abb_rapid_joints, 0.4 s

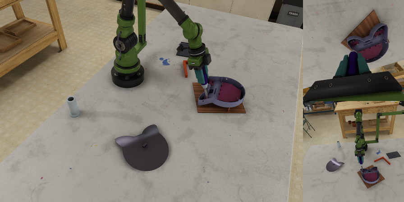R joints 5 5 -1 121 -3 41 -15, 389 -20 157, 33 5 -94, 11 99 9, 28. Camera 542 -841 811, -31 64 -70, 90 44 1
MoveAbsJ [4.7,4.6,-0.8,121.5,-2.7,41.1,-14.8], vmax, fine, tool0;
g_MoveTo 27.5;

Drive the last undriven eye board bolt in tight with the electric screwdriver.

MoveAbsJ [4.6,4.2,-0.9,121.6,-3.6,42.2,-14.5], vmax, fine, tool0;
g_MoveTo 0.0;
